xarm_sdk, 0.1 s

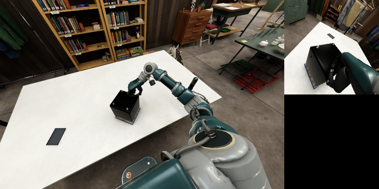R 499 -157 186, -12 8 -99, 23 97 5, 5, tips 17 32 106, 18 60 109, 6 44 71, -10 41 63, -21 39 57. Base. Head -25 52. Camera 121 -36 715, 55 -26 -79, -43 -90 0
arm.set_servo_cartesian([498.6, -156.9, 185.9, 177.0, -8.0, 166.9])
arm.set_gripper_position(46)
arm.move_thumb(17.3, 31.6, 106.4)
arm.move_index(18.0, 59.7, 108.6)
arm.move_middle(6.1, 43.9, 70.9)
arm.move_ring(-9.6, 40.5, 63.3)
arm.move_little(-20.9, 39.0, 57.2)
base.move(0.0, 0.0, 0.0)
head.move(-25.3, 52.1)

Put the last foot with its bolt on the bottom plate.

arm.set_gripper_position(75)
arm.move_thumb(17.3, 28.6, 106.4)
arm.move_index(18.0, 61.7, 107.6)
arm.move_middle(6.1, 43.9, 71.2)
arm.move_ring(-9.7, 40.6, 63.8)
arm.move_little(-20.8, 39.0, 57.7)
base.move(0.2, -0.1, 0.0)
